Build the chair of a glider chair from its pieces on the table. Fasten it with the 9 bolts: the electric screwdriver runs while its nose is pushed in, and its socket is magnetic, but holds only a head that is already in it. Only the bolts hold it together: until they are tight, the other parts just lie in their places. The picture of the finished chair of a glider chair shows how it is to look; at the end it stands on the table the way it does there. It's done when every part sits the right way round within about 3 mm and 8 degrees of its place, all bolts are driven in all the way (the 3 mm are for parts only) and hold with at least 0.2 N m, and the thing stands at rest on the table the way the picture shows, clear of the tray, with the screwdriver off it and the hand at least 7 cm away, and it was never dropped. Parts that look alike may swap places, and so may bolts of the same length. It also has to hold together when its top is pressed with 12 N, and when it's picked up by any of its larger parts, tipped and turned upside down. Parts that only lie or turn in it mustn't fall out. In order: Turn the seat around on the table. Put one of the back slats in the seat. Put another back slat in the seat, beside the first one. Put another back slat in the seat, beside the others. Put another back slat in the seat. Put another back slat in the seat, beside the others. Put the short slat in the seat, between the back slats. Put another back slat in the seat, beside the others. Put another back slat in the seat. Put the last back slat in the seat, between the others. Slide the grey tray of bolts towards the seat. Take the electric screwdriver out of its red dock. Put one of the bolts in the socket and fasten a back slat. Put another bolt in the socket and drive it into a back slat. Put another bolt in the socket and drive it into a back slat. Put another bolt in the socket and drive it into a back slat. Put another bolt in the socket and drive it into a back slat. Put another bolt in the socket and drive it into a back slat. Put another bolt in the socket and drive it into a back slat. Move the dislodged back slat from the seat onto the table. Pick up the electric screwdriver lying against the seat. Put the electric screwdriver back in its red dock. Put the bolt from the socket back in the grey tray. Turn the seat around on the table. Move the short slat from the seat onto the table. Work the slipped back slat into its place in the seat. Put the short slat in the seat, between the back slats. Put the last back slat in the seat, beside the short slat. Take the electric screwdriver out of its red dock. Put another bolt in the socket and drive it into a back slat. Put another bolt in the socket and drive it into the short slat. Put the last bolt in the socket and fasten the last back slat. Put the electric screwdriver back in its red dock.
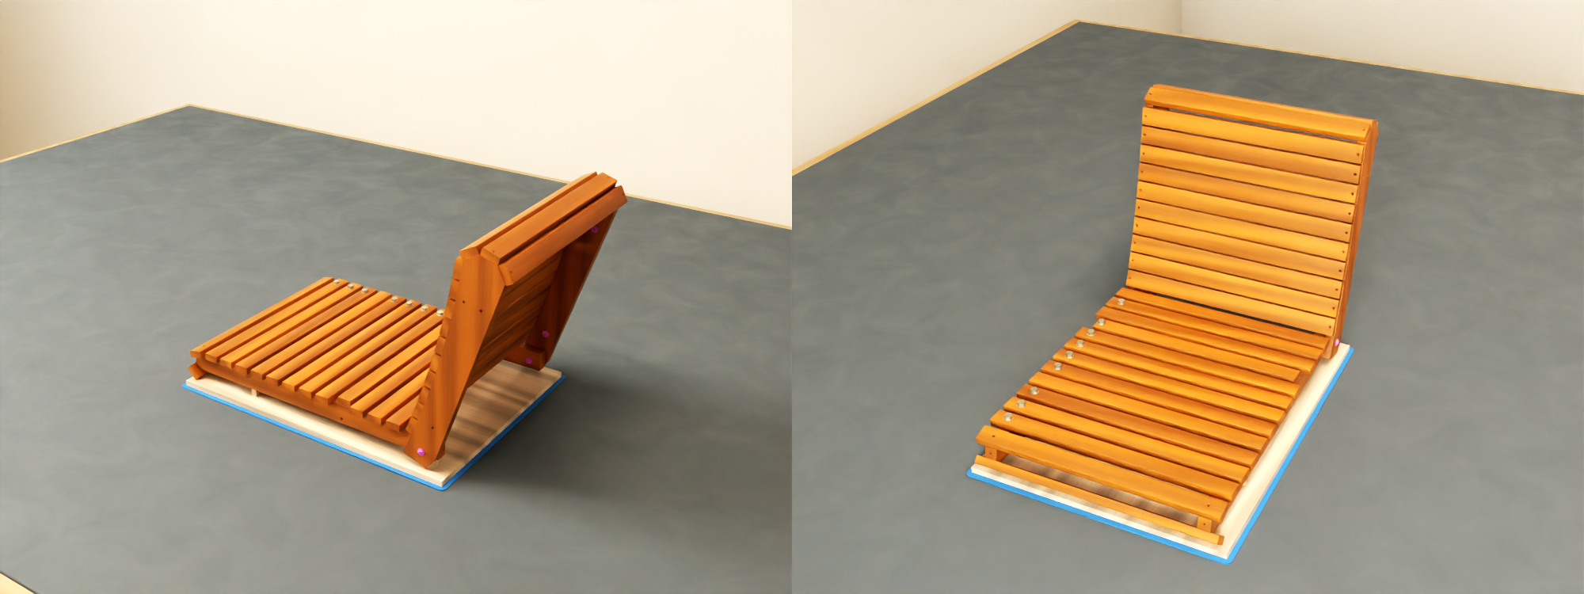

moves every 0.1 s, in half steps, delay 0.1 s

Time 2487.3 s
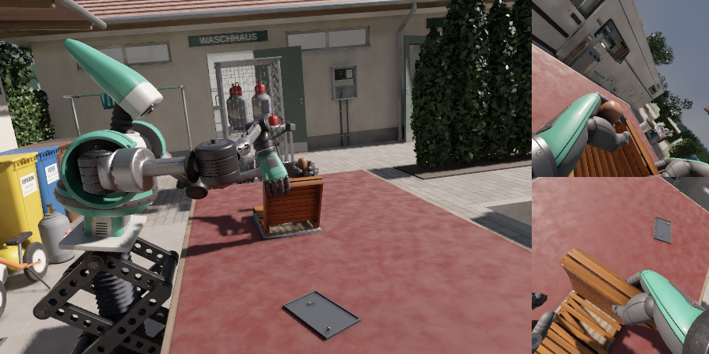C513 R510580535509588546529542414000t517539624i521555621m504550626r488548620l472558609e471537456 L531569556500499400400502500018t515471625i521437626m504438625r487437621l472434609e424587614

hold
hold
hold
hold
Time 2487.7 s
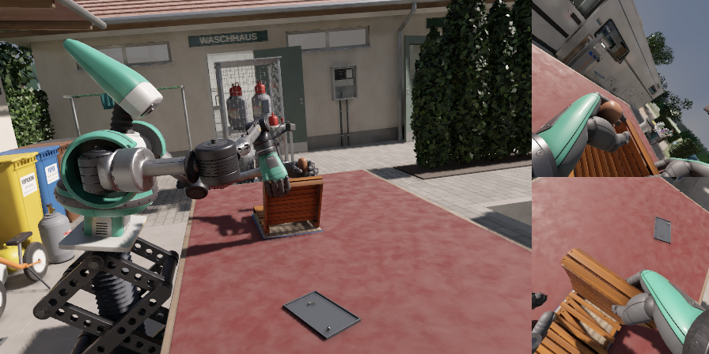C513 R510580535509588546529542414000t517539624i521555621m504550626r488548620l472558609e471537456 L531569556500498400400502500018t515471625i521437626m504438625r487437621l472434609e424587614

hold
hold
hold
Rm502483490
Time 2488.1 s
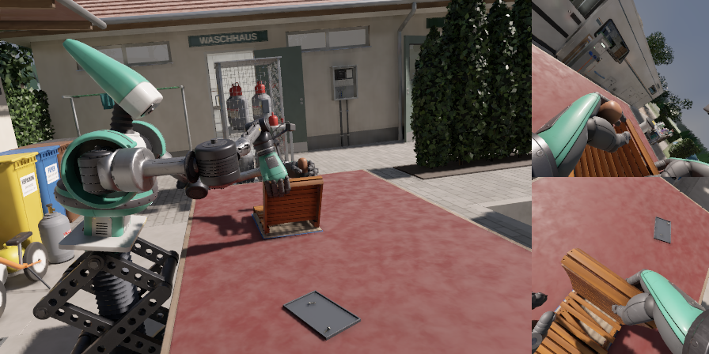C513 R510580535509588546529542414000t517539624i521555621m504550626r488547620l472558609e471537456 L531569556500498400400502500019t515471625i521437626m504438625r487437621l472434609e424587614

hold
hold
hold
Ri499488496
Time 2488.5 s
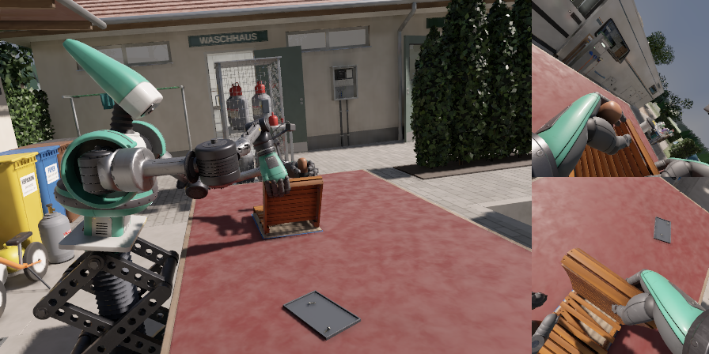C513 R510580535509588546529542414000t517539624i521555621m504550626r488547619l472558609e471537456 L531569556500499400400501500023t515475625i521437626m504438625r487437621l472435609e424587614

hold
hold
hold
hold
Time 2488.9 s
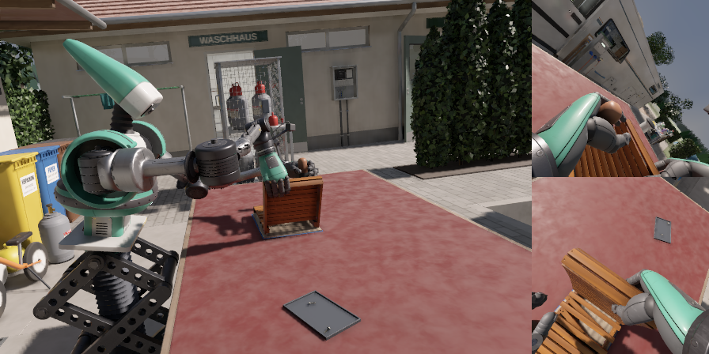C513 R510580535509588546529542414000t517539624i520555621m504550626r488547619l472558609e471537456 L531569556500499400400501500020t515473625i521437626m504438625r487437621l472434609e424587614

hold
Rt505542474
hold
hold
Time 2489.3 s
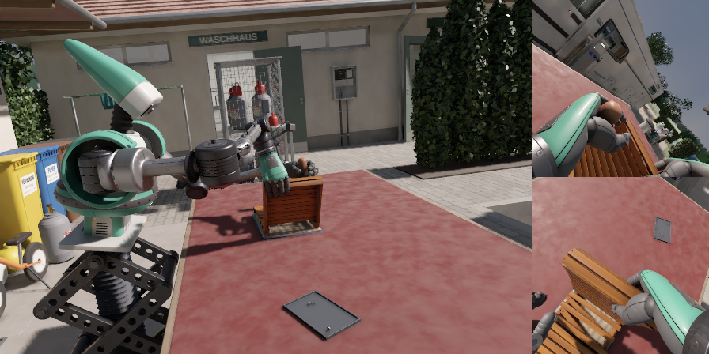C513 R510580535509588546529542414000t518539624i520555621m504550626r488547619l472557609e471537456 L531569556500498400400502500020t515472625i521437626m504438625r487437621l473435609e424587614

hold
hold
Rt504541475m502484491l501498500
hold
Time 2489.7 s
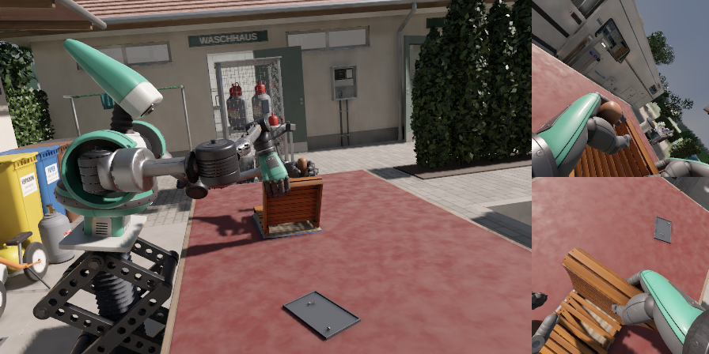C513 R510580535509588547529543414000t518539624i520555621m504550626r488547619l472557609e471537456 L531569556500499400400501500023t515475625i521437626m504438625r487437621l473435609e424587614

hold
hold
Rl501498499
Ri500489496
